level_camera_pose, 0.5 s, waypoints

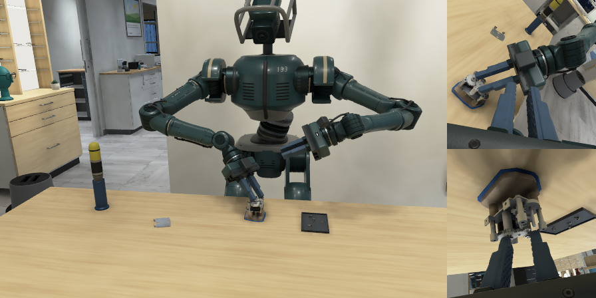R 88 461 1051, 46 69 -55, 77 -1 64, 22. L 179 330 1071, -92 38 10, -10 -47 88, 15. Base. Camera 530, -1 28 96, 100 3 0
R522615513546569445577499564022 L545582518408538510490453588015 B500500500

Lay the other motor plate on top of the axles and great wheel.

R521607514546569445577499564038 L545583518408538510490453588015
